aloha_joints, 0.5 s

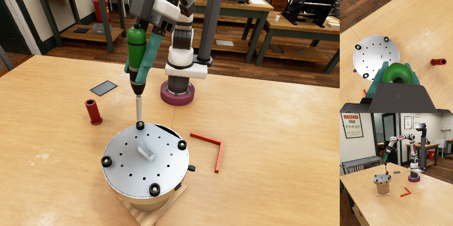R joints -1 4 94 -42 78 27, 405 -72 360, 30 -31 -90, -68 -73 2, 35. Camera 715 33 552, -72 -6 -69, -13 99 5
[-0.011, 0.072, 1.633, -0.735, 1.353, 0.478, 0.43]

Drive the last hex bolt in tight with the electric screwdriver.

[-0.041, 0.068, 1.683, -0.759, 1.310, 0.546, 0.31]
